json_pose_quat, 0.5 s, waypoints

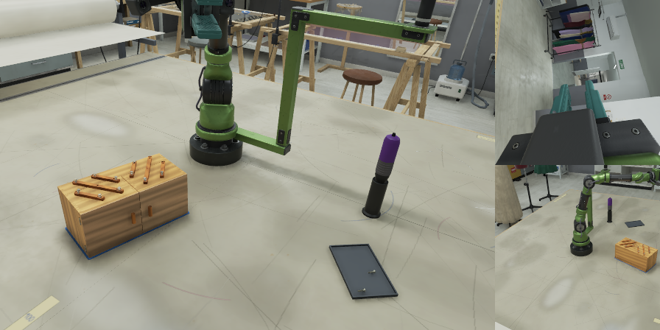R 500 330 1274, 72 69 -6, 5 3 100, 26. Camera 879 607 1348, -75 -42 -51, -52 85 6
{"arm": {"position": [0.500, 0.330, 1.274], "rotation": [0.269, 0.290, 0.667, 0.632], "gripper": 0.026}}

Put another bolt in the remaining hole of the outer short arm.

{"arm": {"position": [0.454, 0.355, 1.194], "rotation": [0.261, 0.518, 0.668, 0.467]}}
